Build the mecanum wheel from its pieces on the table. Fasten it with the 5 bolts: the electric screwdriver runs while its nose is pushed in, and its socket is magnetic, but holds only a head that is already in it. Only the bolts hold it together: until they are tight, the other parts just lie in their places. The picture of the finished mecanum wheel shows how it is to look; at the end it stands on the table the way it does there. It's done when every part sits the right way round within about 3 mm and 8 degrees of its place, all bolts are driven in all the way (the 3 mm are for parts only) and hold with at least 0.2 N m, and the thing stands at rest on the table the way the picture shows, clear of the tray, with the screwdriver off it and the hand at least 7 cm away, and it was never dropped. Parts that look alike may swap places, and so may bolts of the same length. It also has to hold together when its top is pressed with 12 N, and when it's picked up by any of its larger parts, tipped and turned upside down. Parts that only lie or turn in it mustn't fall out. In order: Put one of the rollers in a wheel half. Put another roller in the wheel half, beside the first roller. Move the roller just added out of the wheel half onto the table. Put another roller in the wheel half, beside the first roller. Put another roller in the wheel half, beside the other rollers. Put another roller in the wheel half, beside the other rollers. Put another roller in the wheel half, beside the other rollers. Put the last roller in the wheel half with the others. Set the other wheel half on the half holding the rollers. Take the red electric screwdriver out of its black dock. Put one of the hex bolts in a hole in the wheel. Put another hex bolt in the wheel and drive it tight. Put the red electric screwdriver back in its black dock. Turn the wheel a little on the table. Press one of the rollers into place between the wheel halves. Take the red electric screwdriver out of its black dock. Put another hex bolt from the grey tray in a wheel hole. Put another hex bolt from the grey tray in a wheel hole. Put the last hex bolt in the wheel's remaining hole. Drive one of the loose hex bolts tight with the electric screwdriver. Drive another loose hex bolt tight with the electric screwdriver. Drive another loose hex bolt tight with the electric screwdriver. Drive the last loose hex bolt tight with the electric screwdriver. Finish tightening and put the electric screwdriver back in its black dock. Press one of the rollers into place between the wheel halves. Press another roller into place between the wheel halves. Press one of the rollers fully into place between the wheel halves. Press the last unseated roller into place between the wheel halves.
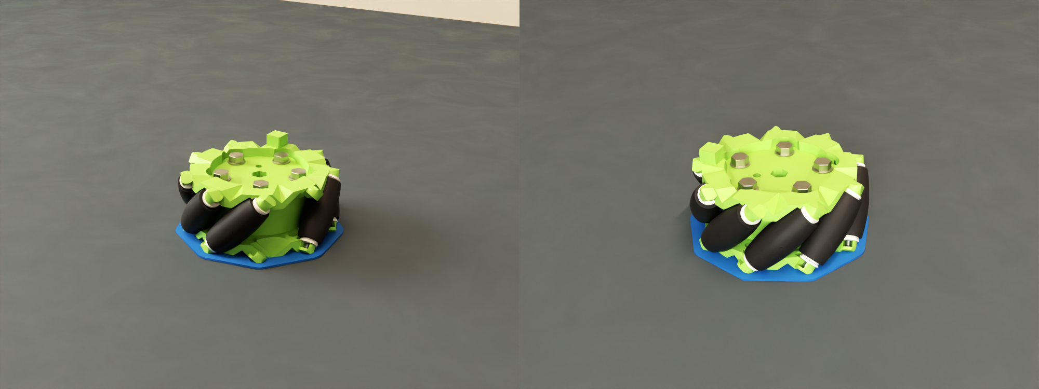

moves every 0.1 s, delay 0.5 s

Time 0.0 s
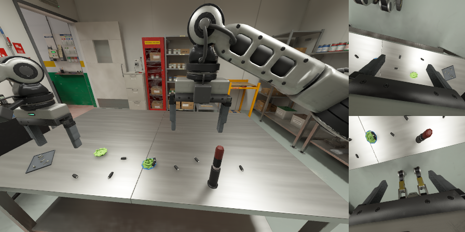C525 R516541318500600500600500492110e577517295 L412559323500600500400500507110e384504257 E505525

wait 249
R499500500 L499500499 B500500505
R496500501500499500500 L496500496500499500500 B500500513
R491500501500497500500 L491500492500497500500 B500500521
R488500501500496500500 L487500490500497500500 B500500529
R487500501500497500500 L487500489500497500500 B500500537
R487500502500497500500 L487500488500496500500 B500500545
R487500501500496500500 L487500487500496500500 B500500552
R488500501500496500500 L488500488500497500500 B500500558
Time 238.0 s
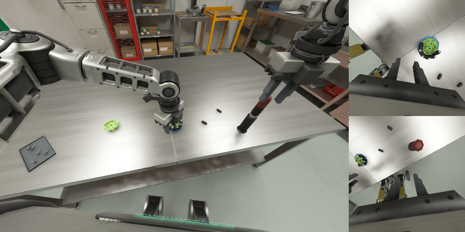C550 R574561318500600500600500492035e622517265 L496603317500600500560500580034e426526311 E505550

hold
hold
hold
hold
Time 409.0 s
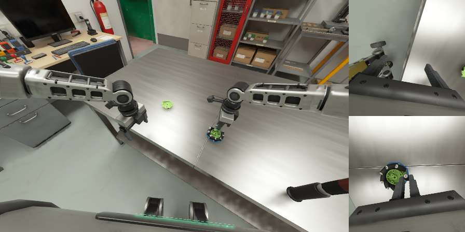C550 R556621335496600500534501594013e604537287 L459614325500600500548500588100e400529297 E505550

R500502500
R501502499
hold
hold
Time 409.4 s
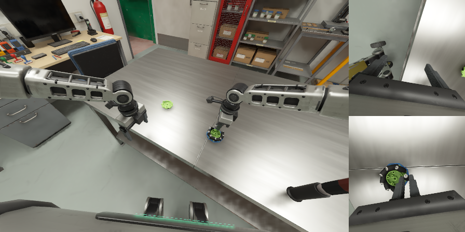C550 R556622335496600501534501594013e604538287 L459614325500600500548500588100e400529297 E505550

hold
hold
hold
hold
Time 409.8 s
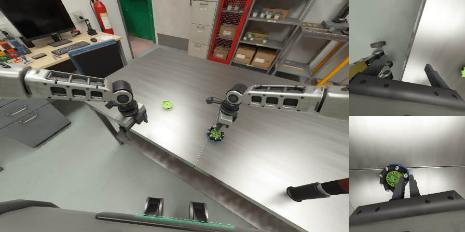C550 R556623335496600501534500594013e604538287 L459614325500600500548500588100e400529297 E505550

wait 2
R500501500
R499501500500500500500
R498501501501500502500
R498501501502500504500
R499501501502500505500
R499500500502499505500
R499500500501500504500
R500501500
R500502500500500499500
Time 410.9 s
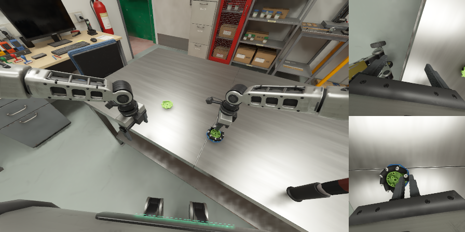C550 R555623335495600502534500594013e604539287 L459614325500600500548500588100e400529297 E505550

R501502500500499497500
R501503499500499497500
R500503499500499497500
hold
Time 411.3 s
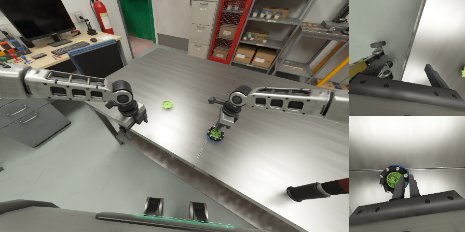C550 R555623335488599504533500594013e606539285 L459614325500600500548500588100e400529297 E505550

R501503499499500499500
hold
hold
hold
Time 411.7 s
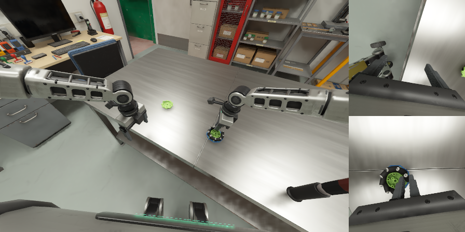C550 R555624336490599504533499595013e606539286 L459614325500600500548500588100e400529297 E505550

hold
hold
hold
R501502500
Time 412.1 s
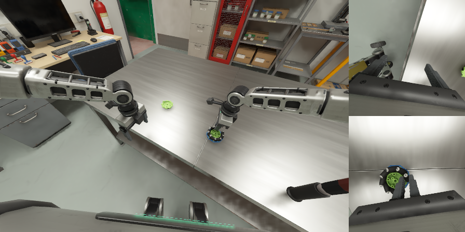C550 R555624336492600504532499595013e605539286 L459614325500600500548500588100e400529297 E505550

R500501500
hold
R500501500500500500514
R500501500500500500509
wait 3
R500497500
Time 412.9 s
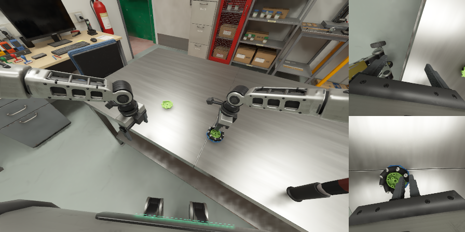C550 R555624335492600504532499595013e605539286 L459614325500600500548500588100e400529297 E505550

R500494500500500500504
R498488499500501499500
R495482498499504499506
R489481497498509498500
R482485495497515496500
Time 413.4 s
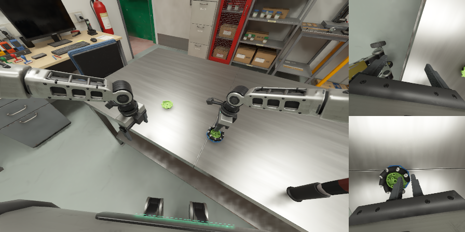C550 R555624335492600504532499595022e605539286 L459614325500600500548500588100e400529297 E505550

R480490494497516495500e485492513
R484494495498513496500
R491498497499508498500
R497499498499503499505
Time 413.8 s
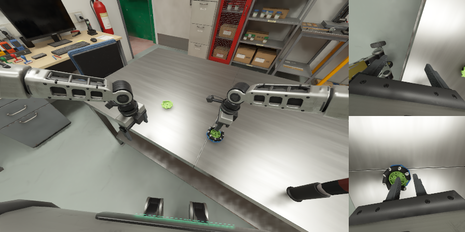C550 R554619335493600503535499594032e605537286 L459614325500600500548500588100e400529297 E505550

hold
R500500500
R500501500500500500497
hold
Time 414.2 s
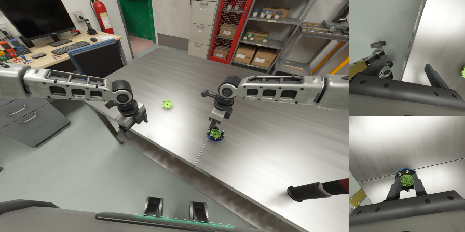C550 R547613333500600501553500585032e600533291 L459613325500600500548500588100e400528297 E505550

hold
hold
hold
hold
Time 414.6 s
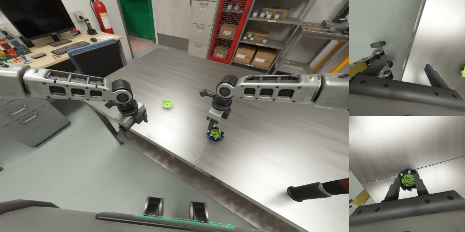C550 R546613332501600500556500583037e599533291 L459613325500600500548500588100e400528297 E505550

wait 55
R500500500500499500508
R500500499500495500500
R501501498500489501522
R502503495500480501500
R503504493500470500520
R503505491500464499500e504498497
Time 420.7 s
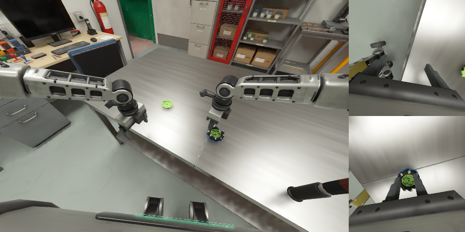C550 R546613332501600500556500583034e599534291 L459613325500600500548500588100e400528297 E505550

R503505490500462500516
R503506491500464500500
R504508492500467500504
R502511494500476500500
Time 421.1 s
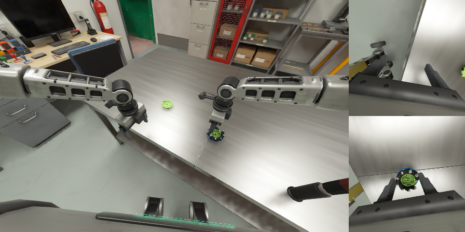C550 R546614331500600500536500593075e600534291 L459613325500600500548500588100e400528297 E505550

R502514496500487500500
R501513498500495500500e498503501
R500510500
R500507499
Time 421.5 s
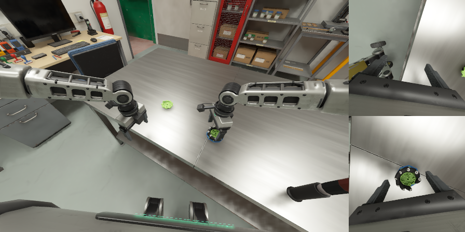C550 R548617327500600500482500598101e602535289 L459614325500600500548500588100e400529297 E505550

R501505497500500500500
R502503496
hold
R503498499
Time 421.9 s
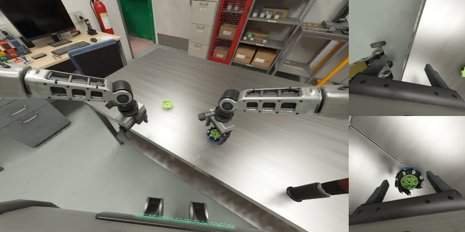C550 R549623326500600500465500594101e602537289 L459614325500600500548500588100e400529297 E505550

R507494499
R507494500
R503496501
R500497502
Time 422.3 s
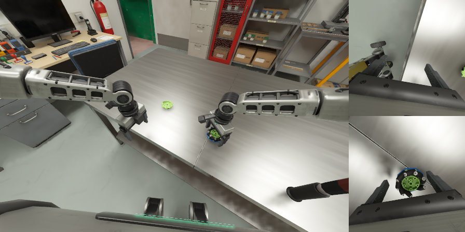C550 R549625324500600500465500594101e602538289 L459614325500600500548500588100e400529297 E505550

R500497503
R499497505
R498498506
R498500504500495500500
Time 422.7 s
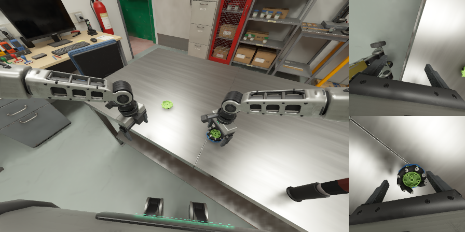C550 R551623324500600500465500594101e604537287 L459614325500600500548500588100e400529297 E505550

R499501500500489500500
R500502497500481500500
R501504495500472500500
R501504494500467500500e501498500
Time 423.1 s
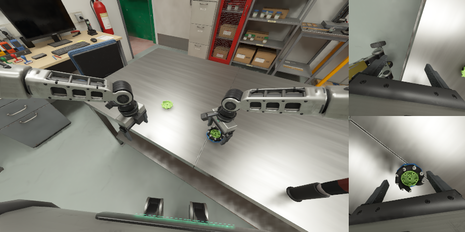C550 R551622326500600500465500594101e604536288 L459614325500600500548500588100e400529297 E505550

R500504494500467500500
R499502496500473500500
R500502498500482500500
R502503498500491500500
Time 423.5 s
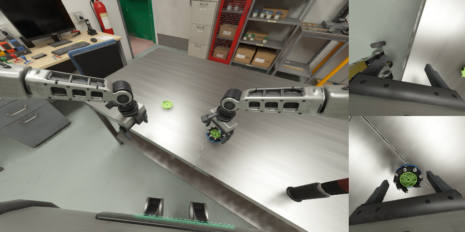C550 R551622326500600500446500584101e603536288 L459614325500600500548500588100e400529297 E505550

R503503498
R503502498
R503501499500500500500
R504498501
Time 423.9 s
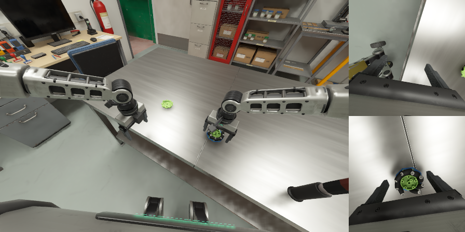C550 R551622324500600500415500553101e604535288 L459613325500600500548500588100e400528297 E505550

R506494503
R505494504
R502497503
R500497502
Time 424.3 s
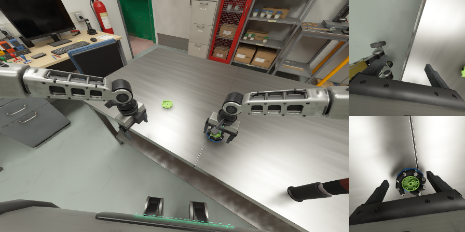C550 R552624323500600500413500549101e605535287 L459613325500600500548500588100e400528297 E505550

R498496503
R496497503
R494498504
R496499503500504500500
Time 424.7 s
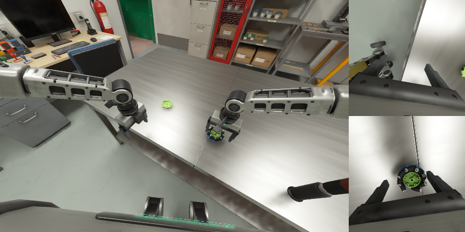C550 R554622324500600500413500549101e606534286 L459613325500600500548500588100e400528297 E505550

R499500501500510500500
R502501499500518500500e500498500
R503502499500527500500
R503502500500533500500
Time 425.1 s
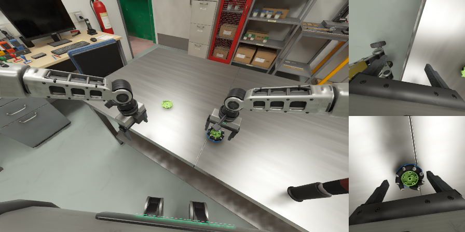C550 R552620325500600500413500549101e605534287 L459613325500600500548500588100e400528297 E505550

R504503500500535500500
R504502500500536500500
R504502500500536500500e502501498
R503502500500536500500
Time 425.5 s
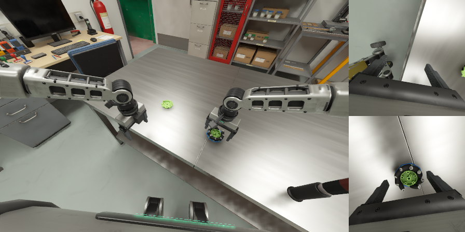C550 R552621326500600500424500565101e604534288 L459613325500600500548500588100e400529297 E505550

R503502500500536500500
R503502499500536500500
R503502499500536500500
R503502499500535500500e502501498
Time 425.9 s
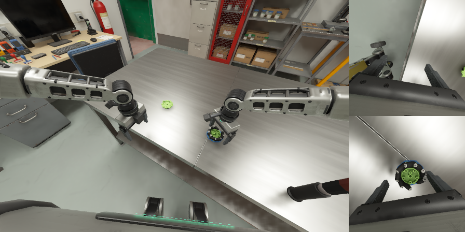C550 R554622325500600500473500596101e606536286 L459614325500600500548500588100e400529297 E505550

R504501500500533500500
R503500501500526500500
R502501500500517500500
R502502501500509500500
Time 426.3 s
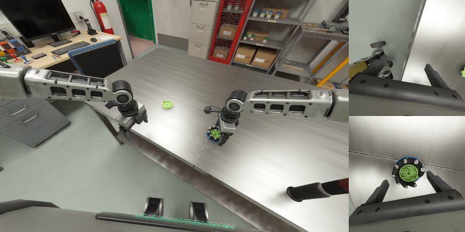C550 R555623325500600500520500598101e606537285 L459614325500600500548500588100e400529297 E505550

R502503502
R502503502
hold
R499498504
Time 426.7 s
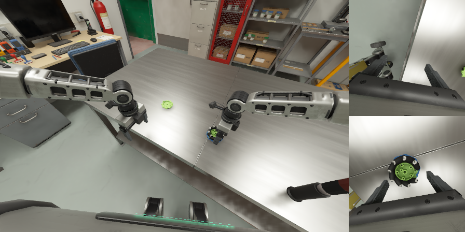C550 R556624325500600500559500581101e607538285 L459614325500600500548500588100e400529297 E505550

R497493507
R497493506
hold
R498498500
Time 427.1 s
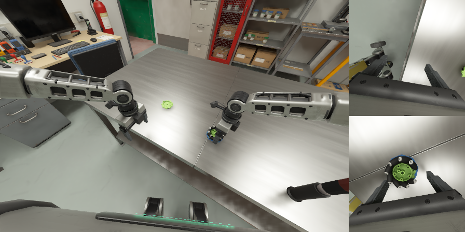C550 R557625326500600500563500577101e607539284 L459614325500600500548500588100e400529297 E505550

R497497499
R496497498
R496498496
R497499496500505500500
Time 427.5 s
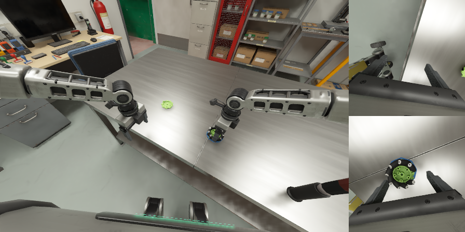C550 R556623328500600500563500578101e606538285 L459614325500600500548500588100e400529297 E505550

R499500497500511500500
R500502496500519500500e501499499
R500503495500528500500
R499504495500533500500
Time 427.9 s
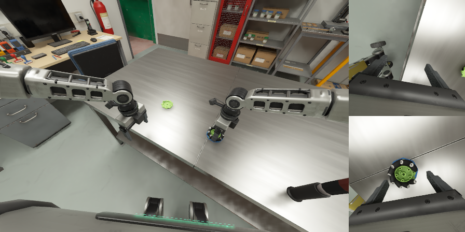C550 R555622327500600500563500578101e606538285 L459614325500600500548500588100e400529297 E505550

R499504494500533500500
R499503494500527500500
R499502496500518500500
R499501498500509500500
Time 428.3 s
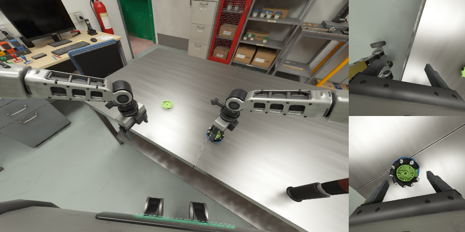C550 R555622325500600500578500562101e607538285 L459614325500600500548500588100e400529297 E505550

R500500499500503500500
hold
R500500500
hold
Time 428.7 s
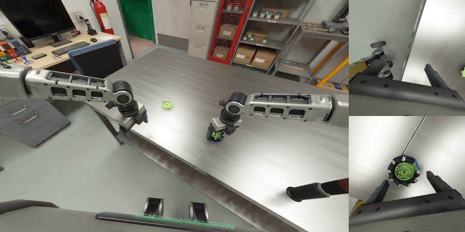C550 R554624323500600500597500524101e607540284 L459614325500600500548500588100e400529297 E505550

hold
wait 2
R501501500
R502503500
R504503501
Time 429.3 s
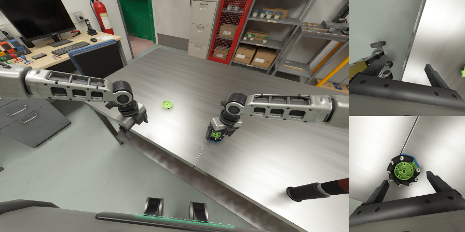C550 R554624323500600500598500519101e608541284 L459614325500600500548500588100e400529297 E505550

R503502501
R502499503
R502495507
R501493508
R500495505e498495503
R499497502
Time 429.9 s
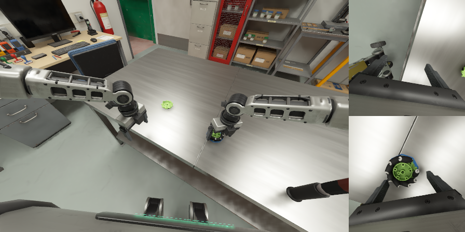C550 R555625323500600500598500519101e608541283 L459614325500600500548500588100e400529297 E505550

R498497501
R496497500
R494498499
R495497499
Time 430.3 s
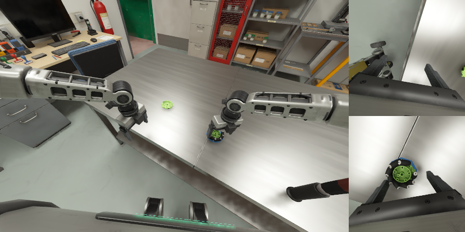C550 R556623325500600500598500519101e608540284 L459614325500600500548500588100e400529297 E505550

R497495500
R498491504
R498488510
R497487515
